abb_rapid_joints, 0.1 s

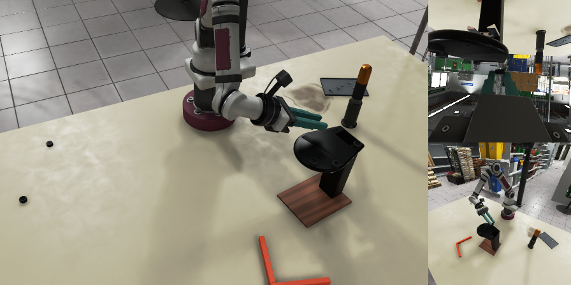R joints 19 29 113 39 92 12, 378 97 234, 13 90 -42, -99 15 1, 18. Camera 937 -445 871, -65 32 -69, 42 91 2
MoveAbsJ [19.2,28.9,113.0,38.6,92.1,11.7], vmax, fine, tool0;
g_MoveTo 17.8;

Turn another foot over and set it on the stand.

MoveAbsJ [14.9,28.5,114.2,43.5,88.4,13.4], vmax, fine, tool0;
g_MoveTo 14.0;
